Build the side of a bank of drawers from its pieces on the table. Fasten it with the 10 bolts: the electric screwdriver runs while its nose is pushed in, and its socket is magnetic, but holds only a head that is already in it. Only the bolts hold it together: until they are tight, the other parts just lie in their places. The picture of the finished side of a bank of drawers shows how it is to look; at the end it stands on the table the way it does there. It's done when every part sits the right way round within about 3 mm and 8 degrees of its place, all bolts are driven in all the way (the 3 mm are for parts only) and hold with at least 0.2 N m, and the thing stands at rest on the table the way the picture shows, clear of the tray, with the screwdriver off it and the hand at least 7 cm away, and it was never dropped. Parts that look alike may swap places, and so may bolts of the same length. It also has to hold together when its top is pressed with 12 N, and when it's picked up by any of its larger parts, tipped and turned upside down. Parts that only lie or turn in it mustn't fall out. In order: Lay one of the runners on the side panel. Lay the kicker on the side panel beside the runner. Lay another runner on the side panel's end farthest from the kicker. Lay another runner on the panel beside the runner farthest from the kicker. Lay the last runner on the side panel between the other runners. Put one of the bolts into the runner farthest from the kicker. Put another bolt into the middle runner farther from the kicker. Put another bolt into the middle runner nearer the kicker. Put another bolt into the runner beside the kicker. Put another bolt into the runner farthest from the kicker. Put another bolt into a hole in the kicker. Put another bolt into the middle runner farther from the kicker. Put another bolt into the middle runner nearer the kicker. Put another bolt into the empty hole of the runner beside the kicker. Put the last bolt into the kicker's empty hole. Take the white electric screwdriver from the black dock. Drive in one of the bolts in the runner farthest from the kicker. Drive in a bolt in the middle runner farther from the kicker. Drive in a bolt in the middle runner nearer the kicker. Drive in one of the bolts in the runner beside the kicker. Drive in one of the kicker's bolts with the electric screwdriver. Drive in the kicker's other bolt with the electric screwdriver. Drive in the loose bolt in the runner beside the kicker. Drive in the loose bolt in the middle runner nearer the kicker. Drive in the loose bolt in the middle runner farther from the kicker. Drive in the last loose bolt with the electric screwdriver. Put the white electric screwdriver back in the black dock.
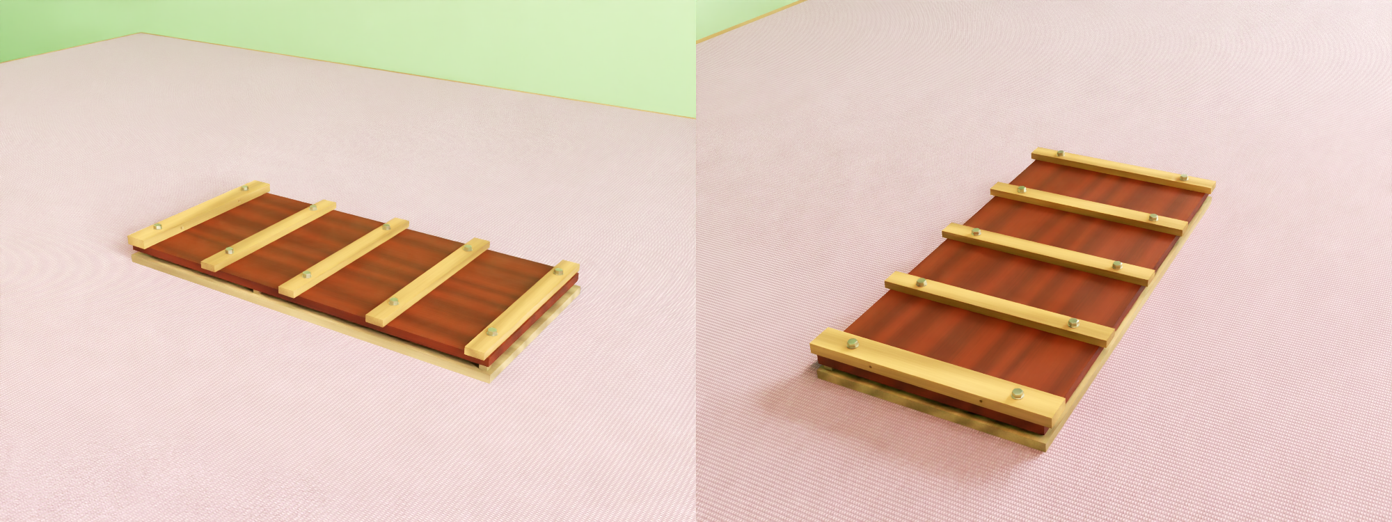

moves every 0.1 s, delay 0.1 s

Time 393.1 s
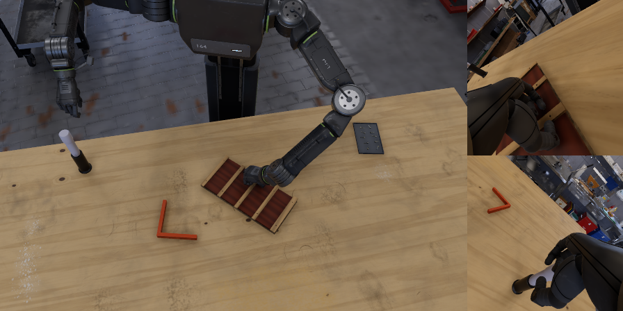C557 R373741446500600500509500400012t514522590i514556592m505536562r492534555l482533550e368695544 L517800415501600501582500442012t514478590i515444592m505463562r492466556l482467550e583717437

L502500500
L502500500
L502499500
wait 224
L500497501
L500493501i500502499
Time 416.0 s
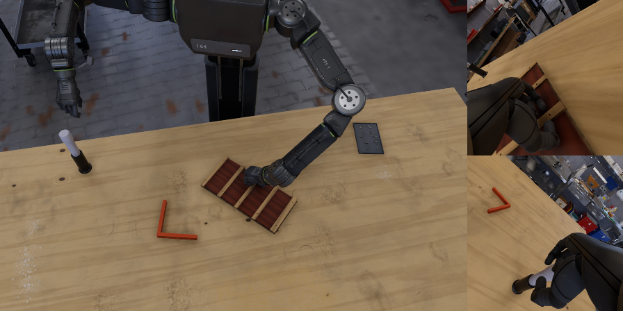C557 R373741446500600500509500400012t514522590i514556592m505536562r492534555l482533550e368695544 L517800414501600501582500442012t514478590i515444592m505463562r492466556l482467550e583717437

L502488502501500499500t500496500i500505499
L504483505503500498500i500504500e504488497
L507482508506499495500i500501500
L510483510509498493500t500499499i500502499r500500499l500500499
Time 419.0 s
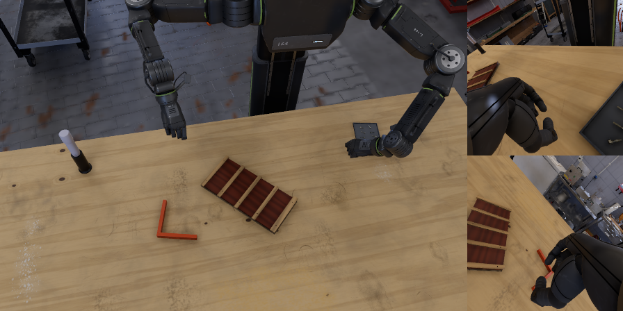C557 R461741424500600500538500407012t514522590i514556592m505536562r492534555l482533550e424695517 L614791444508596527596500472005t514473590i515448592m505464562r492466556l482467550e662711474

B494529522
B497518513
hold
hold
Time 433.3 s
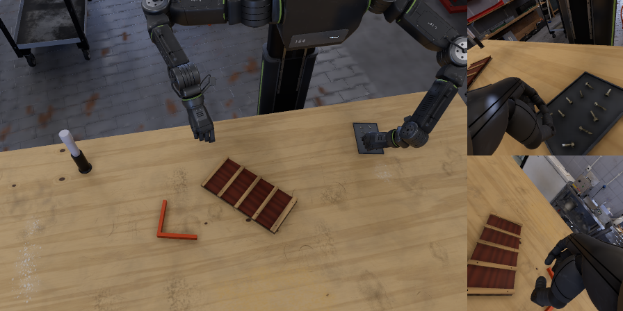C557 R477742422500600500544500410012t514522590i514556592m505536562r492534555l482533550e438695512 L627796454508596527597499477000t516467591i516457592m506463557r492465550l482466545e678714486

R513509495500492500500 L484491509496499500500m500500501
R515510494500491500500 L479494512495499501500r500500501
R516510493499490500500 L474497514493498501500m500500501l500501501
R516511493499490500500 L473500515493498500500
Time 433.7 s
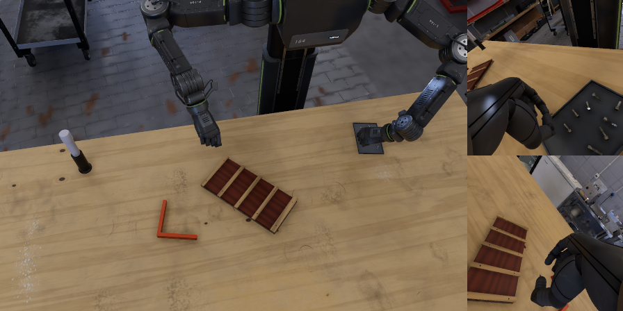C557 R482745420500600500553500415012t514522590i514556592m505536562r492534555l482533550e438693507 L621793457507597522598498478000t515467590i516456592m506463558r492465551l482466546e680712488

R515511493499490500500 L471500514492498500500m500500501
R515511492500491500500 L470499513491498500500e499499497
R516511492500491500500 L469498510489498501500
R516511492500490500500 L470498508488498500500t500499499
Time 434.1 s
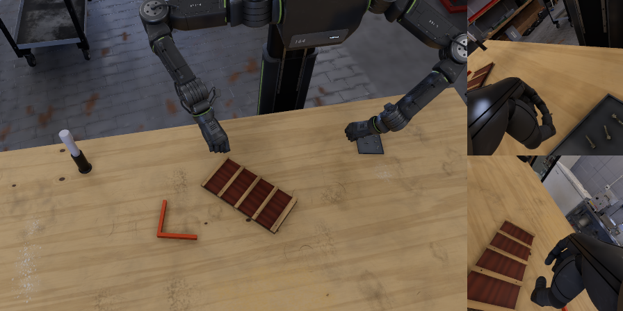C557 R487749417500600500563500422012t514522590i514556592m505536562r492534555l482533550e438692499 L610793461508599512598495481000t515467590i516456592m506464558r492465552l482467547e680712488

R516512493500490500500 L470498506487498500500r500500501
R516512493499490500500 L471498505485499500500
R516511493499491500500 L472498503484500501500
R516511493499490500500 L473499501484500500500
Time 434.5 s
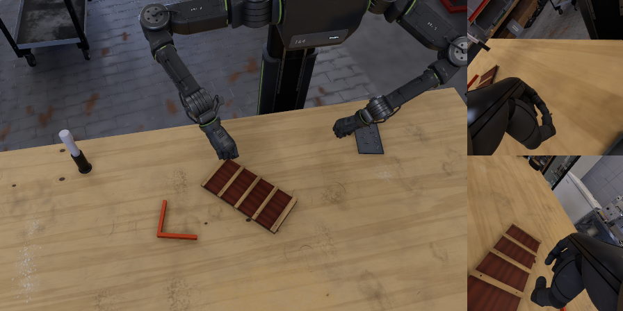C557 R493754413500600500572500431012t514522590i514556592m505536562r492534555l482533550e439691491 L600793462508600496598491484000t515467590i516457591m506464559r492465553l482467547e679713486

R516510492500490500500 L475499499484500500500
R517510492500490500500 L475499498484501500500
R516510493500491500500 L476498497484502500500i500501500
R516511494499491500500 L476498496484503500500
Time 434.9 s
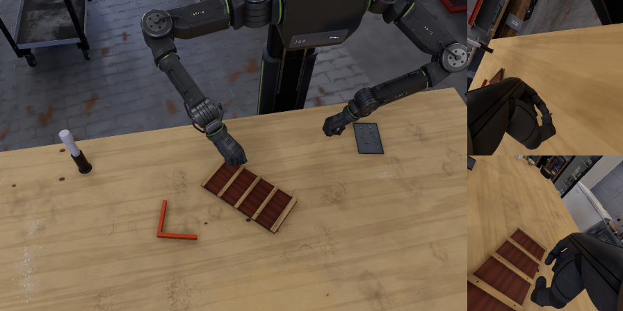C557 R498758410500600500580500440012t514522590i514556592m505536562r492534555l482533550e441689483 L590792461508597477598488485000t515467590i516457591m506464559r492465553l482467547e676718486

R516511494499490500500 L477498494484504500500
R516511493500490500500e511497474 L478498493484505500500
R516511492500490500500 L479498492485506500500
R517511492500491500500 L480498491485507500500
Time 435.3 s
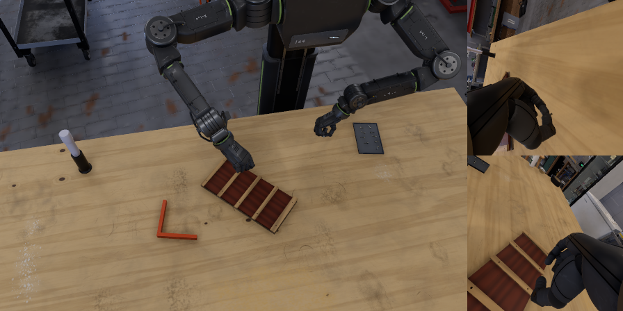C557 R504762407500600500587500450012t514522590i514556592m505536562r492534555l482533550e445689474 L582792458507591458597485483000t515467590i516457592m506464559r492465553l482467547e671725485

R517512493499491500500 L481498490486508500500
R517511493499490500500 L482499489487509501500
R517511494500490500500 L483499488487510501500
R517511493500490500500 L484498488488511502500
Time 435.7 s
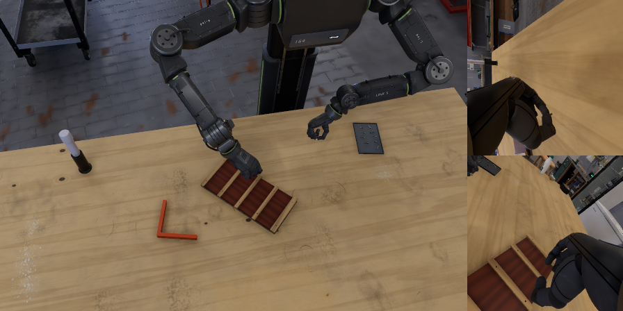C557 R510767404500600500592499461012t514522590i514556592m505536562r492534555l482533550e449689466 L575791454501582443595482476000t515467590i516457592m506464559r492465553l482467547e666729483

R517511493500491500500 L485498487489511502500
R516511493499491500500 L486498487490512503500
R516511493499490500500 L487499487490513503500t500499500
R516511493499490500500 L488499487491513504500
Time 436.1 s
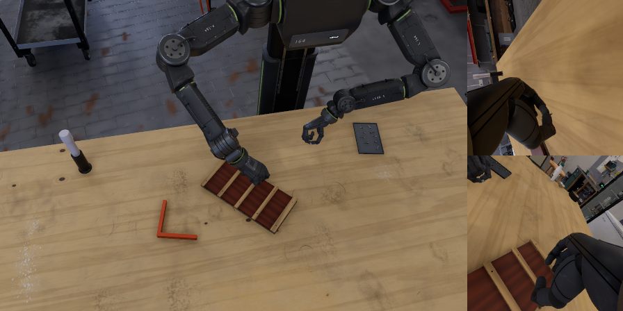C557 R515771401501600500596499472012t514522590i514556592m505536562r492534555l482533550e454692459 L569790448491574433591480465000t515467590i516457592m506464559r492465553l482467547e663730480

R516511493500490500500 L489499486492513505500i500501499
R516511492500491500500 L490499487493513505500
R516511492500491500500 L491498486494514505500
R516511493499490500500 L490498487495514505500
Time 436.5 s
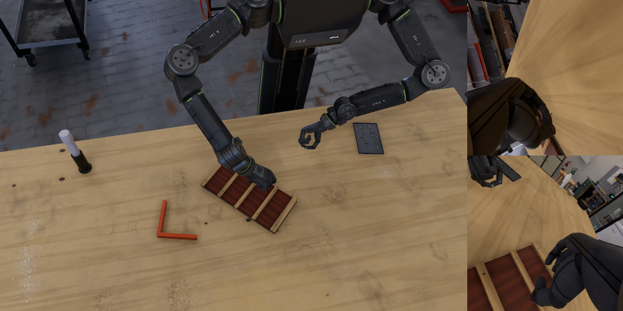C557 R521776398501600500599499484012t514522590i514556592m505536562r492534555l482533550e460696453 L564790443475566429586481452000t515467590i516457591m506464559r492465553l482467547e661727476

R516511493499490500500e521509483 L491498486495514506500
R516511492499490500500 L492498487496514507500
R515511493500491501500 L493498487496514507500
R515510493500491501500 L494498487497514507500
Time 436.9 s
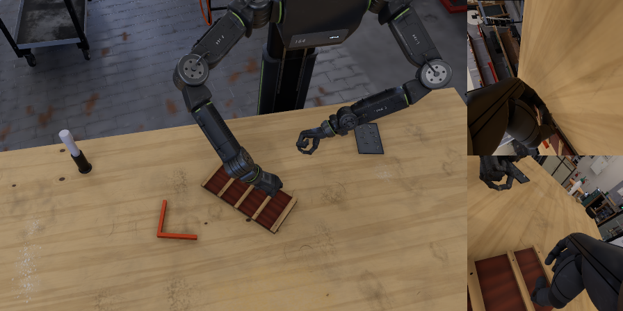C557 R527780395501600500600499497012t514522590i514556592m505536562r492534555l482533550e467699447 L560789438458559431577484439000t515467590i516457591m506464559r492465553l482467547e657720469

R513508494499493500500 L494498487497513508500
R510506496499494500500 L494498487498513508500
R507503498 L495499488498513508500
L495499489498512507500
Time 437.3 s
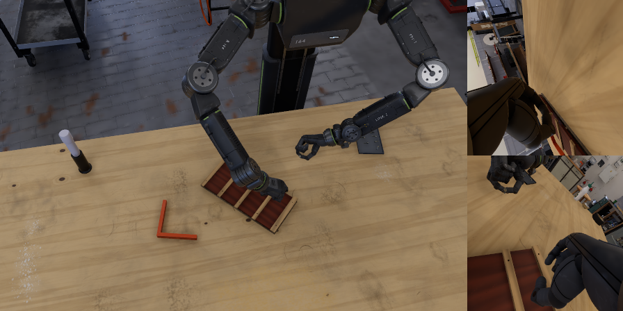C557 R531783393501600500600499506012t514522590i514556592m505536562r492534555l482533550e473703444 L557789433442552438568489427000t515466590i516457591m506464559r492465553l482467547e651714462

L496499491499510506500
L497498494499508505500
L499498497500505503500
L500499499
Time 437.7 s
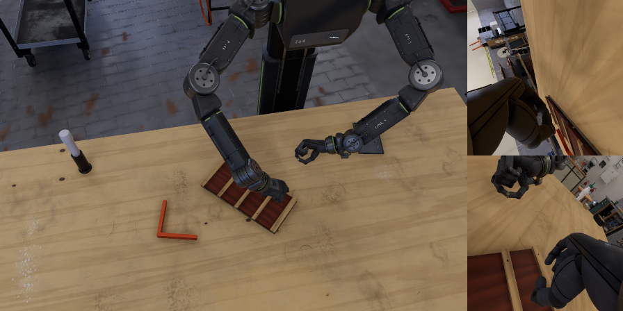C557 R531783392501600500600500506012t514522590i514556592m505536562r492534555l482533550e474703443 L555788430431547445559493420000t515466590i516457591m506464559r492465553l482467547e645712458

hold
hold
hold
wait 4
B500496500
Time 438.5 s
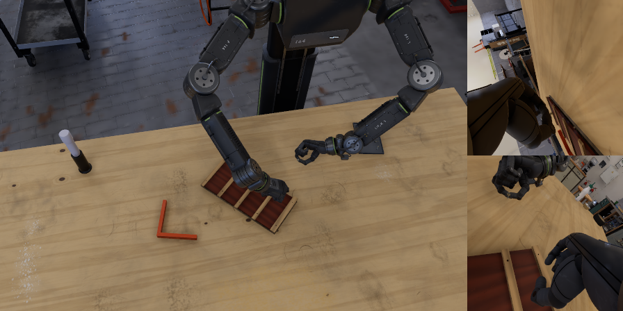C557 R531783392500600500600500506012t514522590i514556592m505536562r492534555l482533550e474703443 L555788430430546446558493419000t515466590i516457591m506464559r492465553l482467547e644712458

B500487500
R499500501 B500477500
B500468500
B499459499
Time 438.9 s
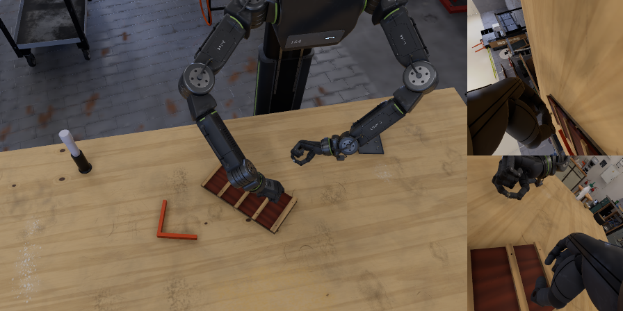C557 R525783391500600499600500506012t514522590i514556592m505536562r492534555l482533550e469703442 L550788429430546446558493419000t515466590i516457591m506464559r492465553l482467547e639712457

B499452499
B499446500
B500441500
B500438500
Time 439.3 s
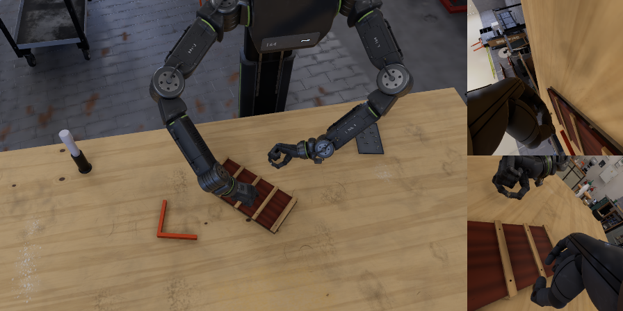C557 R504783388500600500600500506012t514522590i514556592m505536562r492534555l482533550e450703439 L528788425430546446558493419000t515466590i516457591m506464559r492465553l482467547e620712454

B499437499
B499438499
B499439500
B500443500
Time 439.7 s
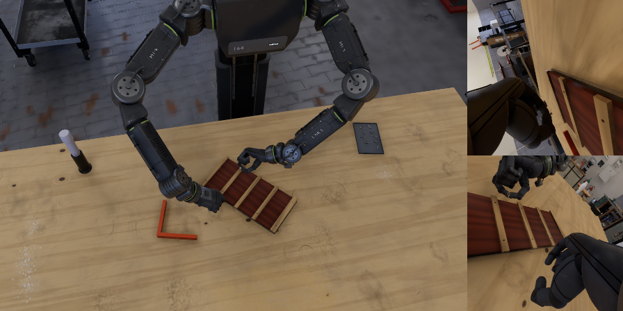C557 R477784383501600500600499506012t514522590i514556592m505536562r492534555l482533550e423703435 L501788420430547446558493419000t515466590i516457591m506464559r492465553l482467547e593712449

B500448499
B499455499
B499462500
L502499502499500501500 B500471500
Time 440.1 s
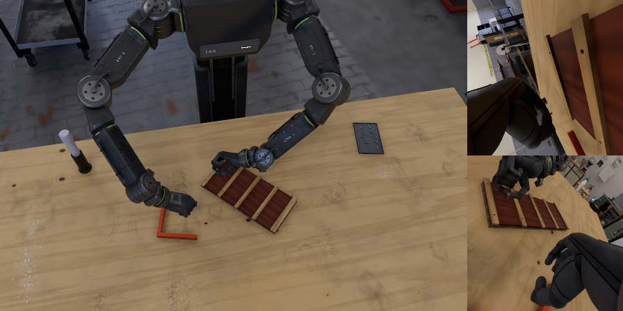C557 R455784379501600500600499506012t514522590i514556592m505536562r492534555l482533550e401703431 L480788417430547446558493419000t515466590i516457591m506464559r492465553l482467547e571712445

B500480500
B500490500
hold
hold
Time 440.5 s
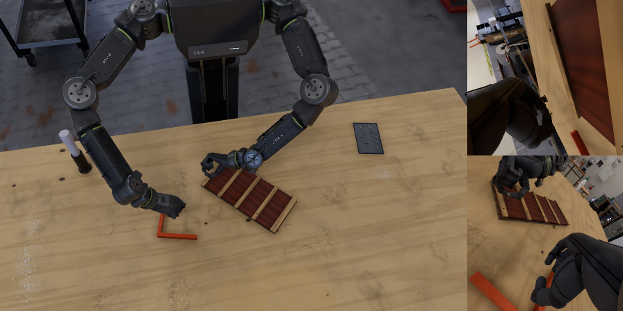C557 R448784378501600500600499506012t514522590i514556592m505536562r492534555l482533550e392703429 L472788415430546446558493419000t515466590i516457591m506464559r492465553l482467547e562712444

hold
hold
hold
hold
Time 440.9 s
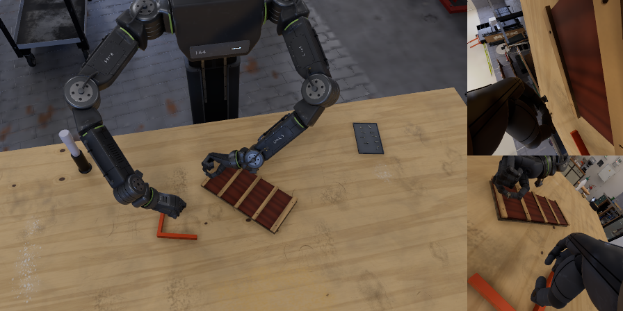C557 R449783378500600500600500506012t514522590i514556592m505536562r492534555l482533550e392703429 L473788416430546446558493419000t515466590i516457591m506464559r492465553l482467547e562712444

hold
hold
hold
hold
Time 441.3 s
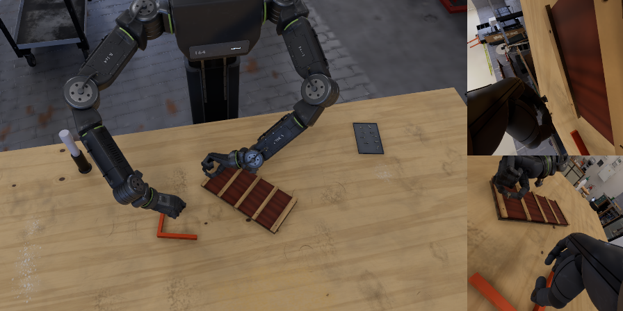C557 R449783378500600500600500506012t514522590i514556592m505536562r492534555l482533550e392703429 L473788416430546446558493419000t515466590i516457591m506464559r492465553l482467547e562712444

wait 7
L500501500
L500504500
L500507500
L501509499
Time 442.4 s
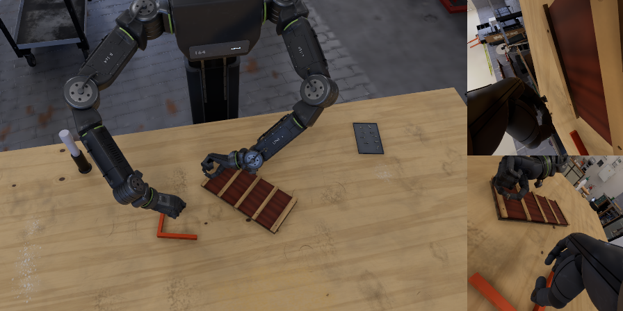C557 R449783378500600500600500506012t514522590i514556592m505536562r492534555l482533550e392703429 L473789415429546446558493419000t515466590i516457591m506464559r492465553l482467547e562712444

L500511499
L500512500
L500511501e496512504
L501508501
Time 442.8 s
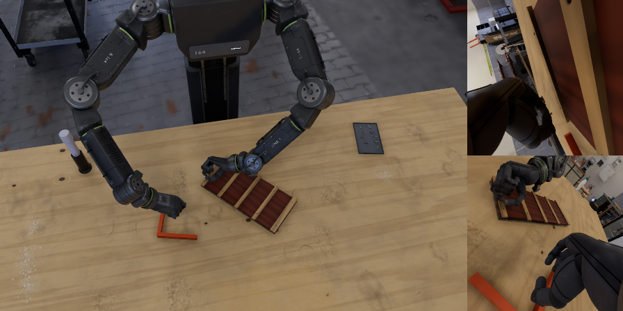C557 R449784378500600500600500506012t514522590i514556592m505536562r492534555l482533550e392703429 L473794415429546446558493419000t515466590i516457591m506464559r492465553l482467547e560716444

hold
hold
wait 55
L500495501
L500491501
